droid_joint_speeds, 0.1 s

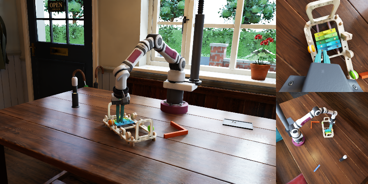R joints 7 58 66 -34 80 116, 462 -103 58, -21 -15 -97, -64 77 2, 6. Camera 1375 488 471, -85 -46 -24, -49 87 3

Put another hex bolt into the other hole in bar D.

[0.05, -0.01, 0.04, 0.15, -0.11, -0.06, 1.00]
